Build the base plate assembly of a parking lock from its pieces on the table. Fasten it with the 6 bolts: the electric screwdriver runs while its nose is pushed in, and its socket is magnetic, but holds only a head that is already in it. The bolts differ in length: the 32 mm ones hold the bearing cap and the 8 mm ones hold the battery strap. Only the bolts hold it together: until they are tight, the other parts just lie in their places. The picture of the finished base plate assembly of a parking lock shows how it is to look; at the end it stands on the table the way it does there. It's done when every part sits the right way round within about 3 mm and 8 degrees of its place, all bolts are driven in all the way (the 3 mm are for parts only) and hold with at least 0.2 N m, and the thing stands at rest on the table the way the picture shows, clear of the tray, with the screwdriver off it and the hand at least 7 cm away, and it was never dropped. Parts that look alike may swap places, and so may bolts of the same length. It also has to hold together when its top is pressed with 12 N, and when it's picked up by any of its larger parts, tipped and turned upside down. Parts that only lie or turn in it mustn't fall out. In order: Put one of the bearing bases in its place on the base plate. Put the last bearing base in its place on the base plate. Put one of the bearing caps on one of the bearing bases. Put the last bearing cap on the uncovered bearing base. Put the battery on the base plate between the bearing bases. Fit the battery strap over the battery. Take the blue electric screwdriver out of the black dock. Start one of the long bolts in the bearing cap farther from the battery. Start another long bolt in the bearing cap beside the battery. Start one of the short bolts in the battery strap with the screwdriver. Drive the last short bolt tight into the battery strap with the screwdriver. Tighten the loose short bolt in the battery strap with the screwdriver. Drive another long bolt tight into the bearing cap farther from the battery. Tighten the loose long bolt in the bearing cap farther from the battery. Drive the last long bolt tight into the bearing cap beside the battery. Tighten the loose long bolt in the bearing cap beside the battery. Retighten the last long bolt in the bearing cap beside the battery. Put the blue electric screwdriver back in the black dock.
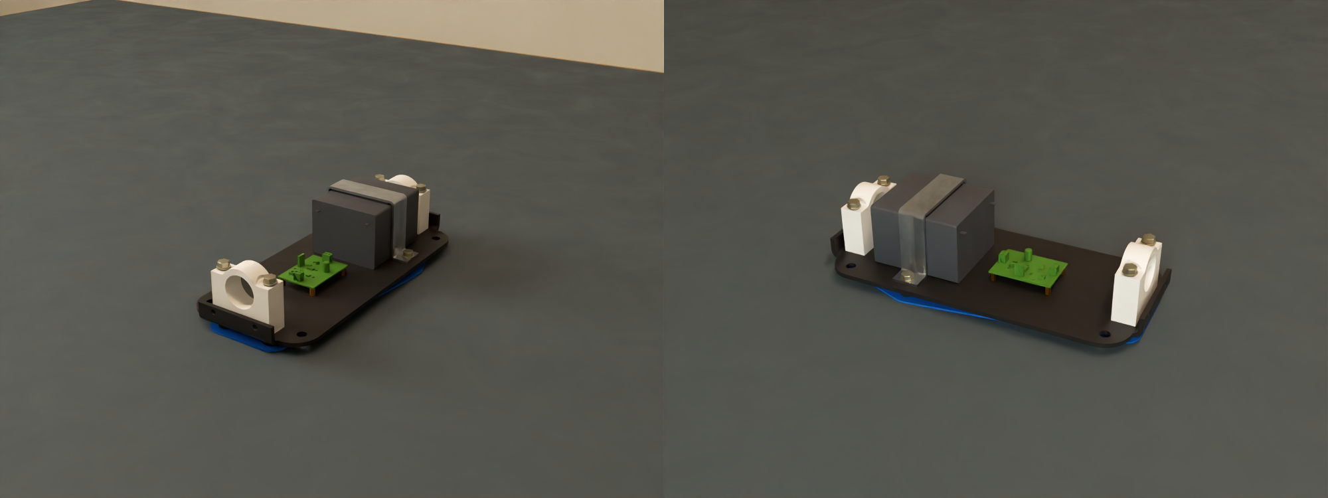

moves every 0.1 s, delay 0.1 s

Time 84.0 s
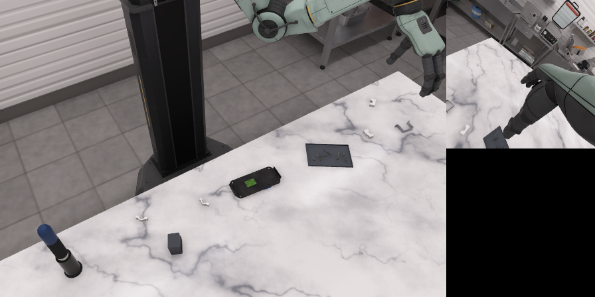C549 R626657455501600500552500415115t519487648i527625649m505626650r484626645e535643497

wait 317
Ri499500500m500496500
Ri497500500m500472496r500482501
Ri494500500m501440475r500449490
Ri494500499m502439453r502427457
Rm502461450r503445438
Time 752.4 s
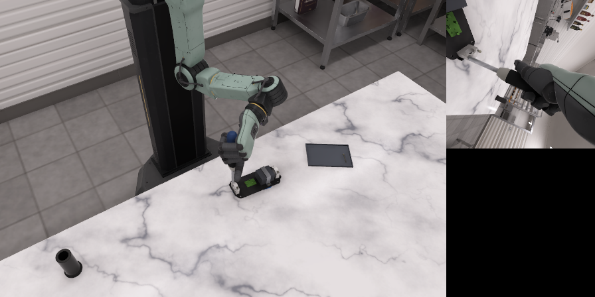C549 R492703421408536482520503402000t580614595i528538583m506537569r484538560e475703514

hold
hold
R500502500
R500503500
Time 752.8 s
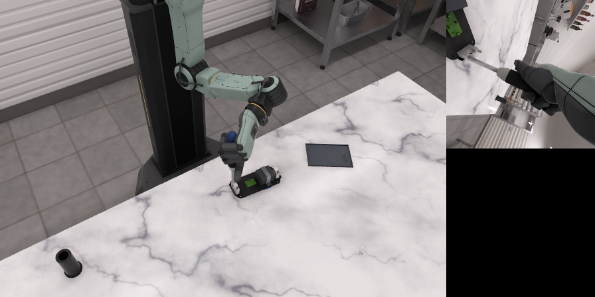C549 R492704421408536482520503402000t580614595i528538583m506537569r484538560e475703514

hold
hold
hold
R499503500
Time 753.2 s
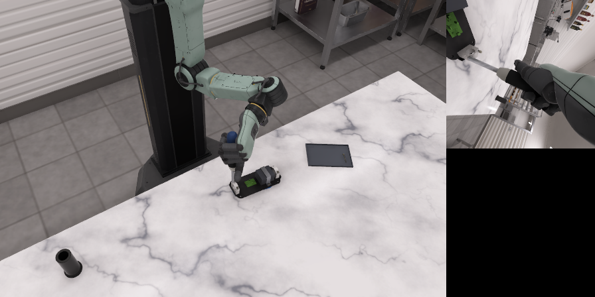C549 R492704421408536482520503402000t580614595i528538583m506537569r484538560e475703514

hold
R499504500
hold
hold
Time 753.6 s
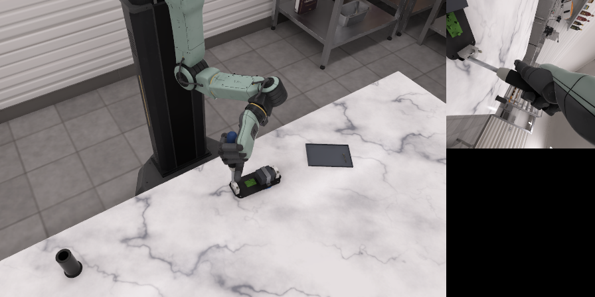C549 R492704421408536482520503402000t580614595i528538583m506537569r484538560e475703514

hold
hold
hold
hold
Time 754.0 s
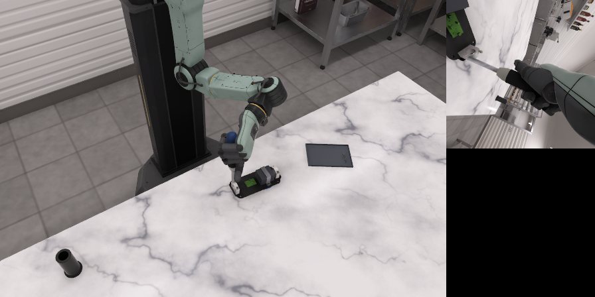C549 R492704421408536482521503402000t580614595i528538583m506537569r484538560e474703514

hold
R500501499
R500498499
R499498500
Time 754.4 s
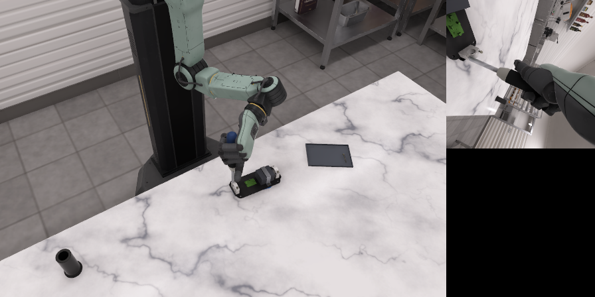C549 R492704421409536481522503402000t580614595i528538583m506538570r484538561e474703515

hold
R500500500
hold
hold
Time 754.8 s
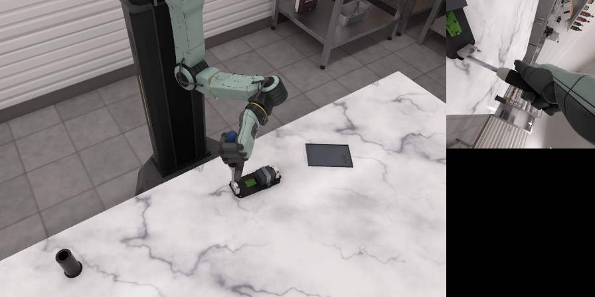C549 R492703421408535482521503402000t580614595i528538583m506537569r484538560e475703514

hold
hold
R499501500
R499503500
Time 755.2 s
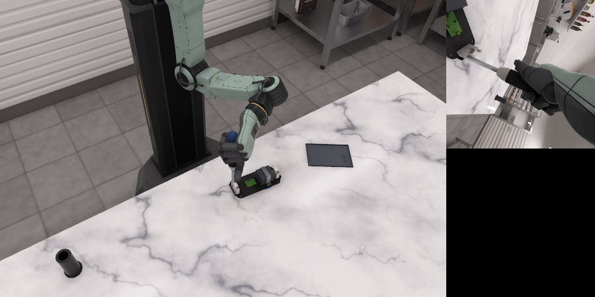C549 R492703421408535482520503402000t580614595i528538583m506537569r484538560e475703514

hold
R499503499
hold
R499503500
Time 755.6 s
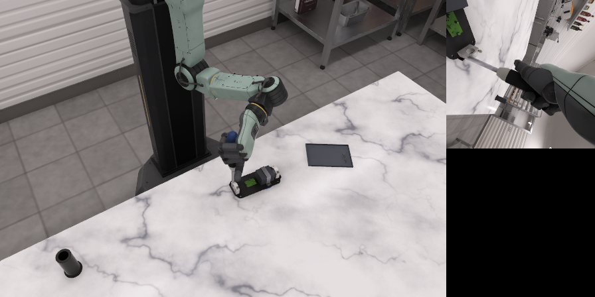C549 R492704421408535482520503402000t580614595i528538583m506537569r484538560e475703514

hold
hold
R499503500
hold
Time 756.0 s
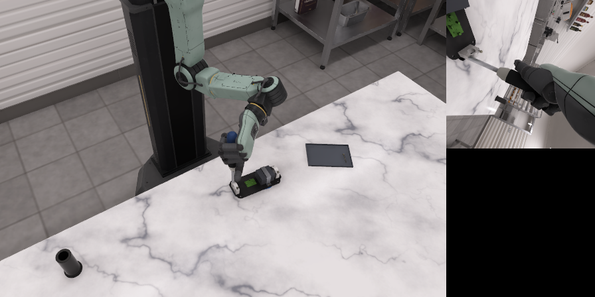C549 R492704421408535481521503402000t580614595i528538583m506537569r484538560e474703514

hold
R500503499
hold
hold
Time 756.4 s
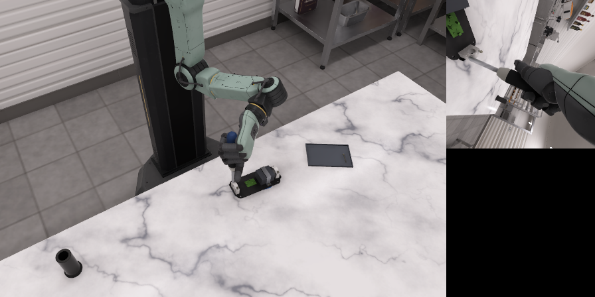C549 R492704421408535482520503402000t580614595i528538583m506537569r484538560e475703514

R499503500
hold
hold
hold
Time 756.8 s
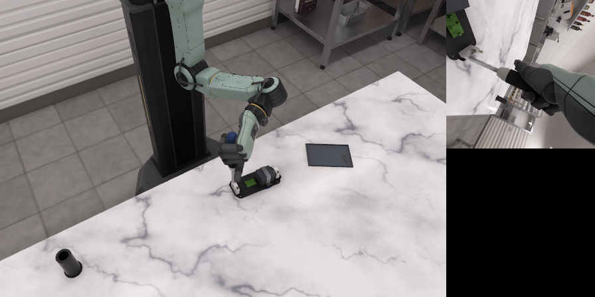C549 R492704421408536482520503402000t580614595i528538583m506537569r484538560e475703514

hold
R500504499
hold
R500503500
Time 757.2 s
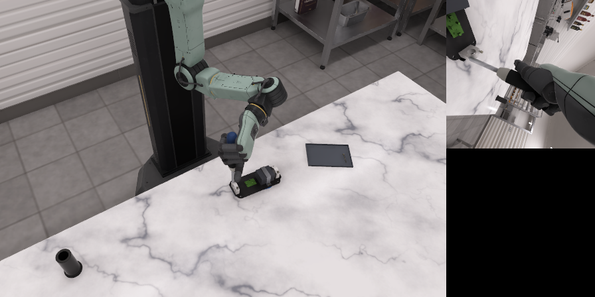C549 R492704421408536482520503402000t580614595i528538583m506537569r484538560e475703514

hold
hold
hold
hold
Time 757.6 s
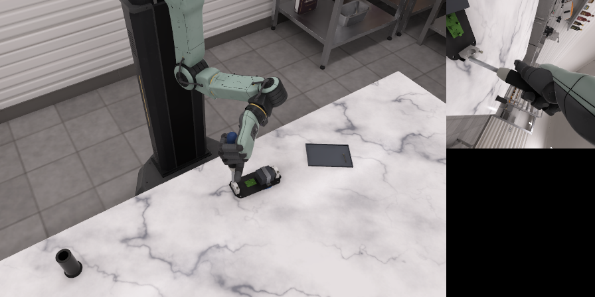C549 R492704421408536482520503402000t580614595i528538583m506537569r484538560e475703514

hold
hold
hold
hold
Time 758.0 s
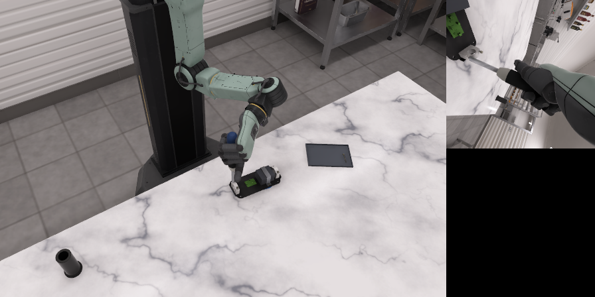C549 R492704421408536482520503402000t580614595i528538583m506537569r484538560e475703514

hold
hold
hold
hold
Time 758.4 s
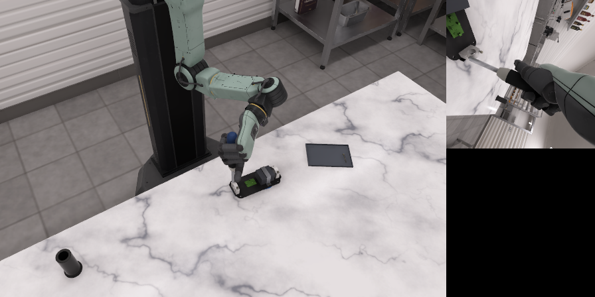C549 R492704421408536482520503402000t580614595i528538583m506537569r484538560e475703514

hold
R501501500
R503499500
R503498500
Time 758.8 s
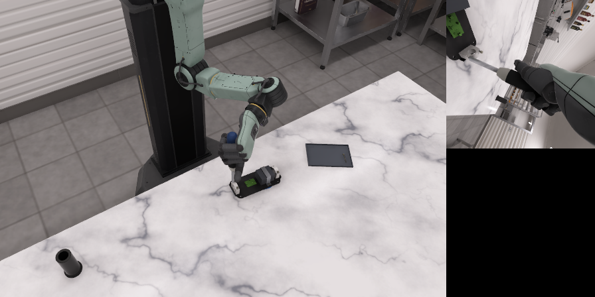C549 R492704421408535482520503402000t580614595i528538583m506537569r484538560e475703514

R503498500
R502498500
hold
R501499500
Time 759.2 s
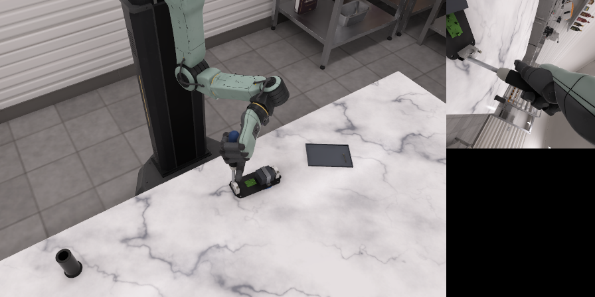C549 R492703421408534482520503402000t580614595i528538583m506537569r484538560e475703514

hold
hold
hold
R500499500
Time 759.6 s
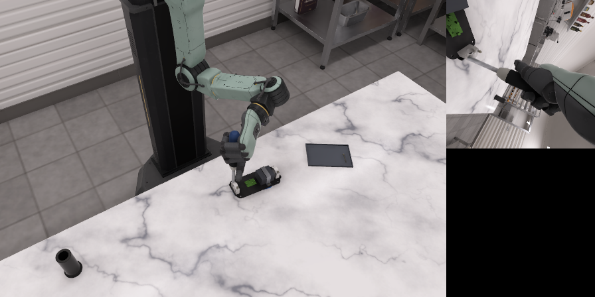C549 R493703421407533482520503402000t580614595i528538583m506537569r484538560e475703513

hold
hold
hold
hold
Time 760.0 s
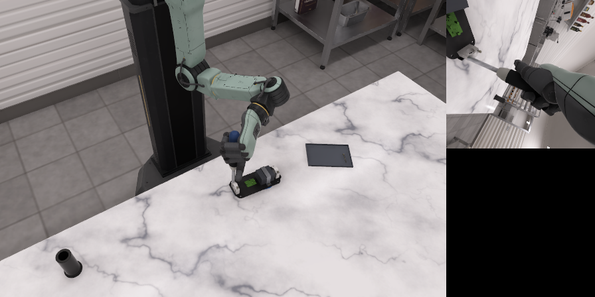C549 R493703421407533482520503402000t580614595i528538583m506537569r484538560e475703513

R500498500
hold
hold
hold
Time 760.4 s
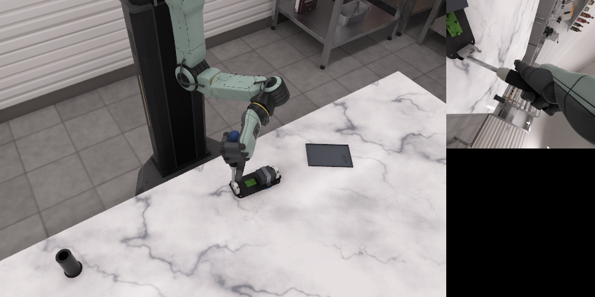C549 R493703421407533482520503402000t580614595i528538583m506537569r484538560e475703513

R499499501
hold
R500499500
hold
